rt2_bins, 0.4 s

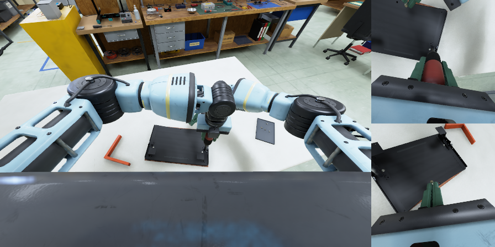R 506 -31 844, -36 63 -69, 49 76 43, 2. L 387 -96 911, -2 0 -100, -11 -99 0, 36. Base. Head 0 56. Camera 151 0 1364, 56 0 -83, 0 -100 0

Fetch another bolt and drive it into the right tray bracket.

0 118 163 129 110 193 76 255 128 128 128 128 128 128 255 128 128 128 128 128
